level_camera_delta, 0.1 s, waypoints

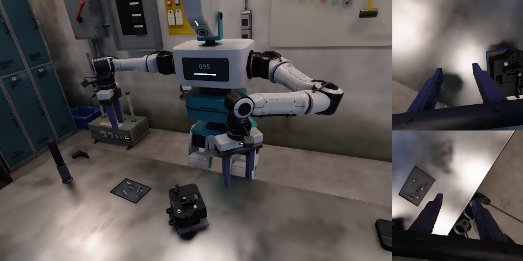R -385 467 961, 1 100 -1, 5 1 100, 60. L 83 522 603, -1 100 2, -96 -1 -28, 60. Base. Camera 703, -4 48 87, 100 9 0

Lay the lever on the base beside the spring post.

R413522532501540501500 L516503500497500499500 B500500500
